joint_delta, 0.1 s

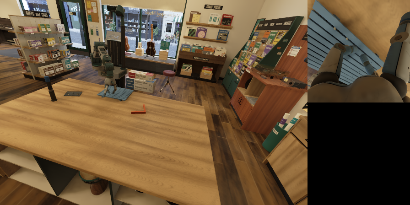R joints 18 -67 45 78 0 56 139, 528 305 70, 1 1 -100, 0 -100 -1, 18, tips 0 -19 158, 124 0 138, 0 18 157, -124 0 138. Torso joints 550. Base. Camera 1580 959 695, -84 -16 -51, -24 96 10

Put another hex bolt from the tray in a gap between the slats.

R568478484529500492460501t500500500i500500500m500500500r500500500
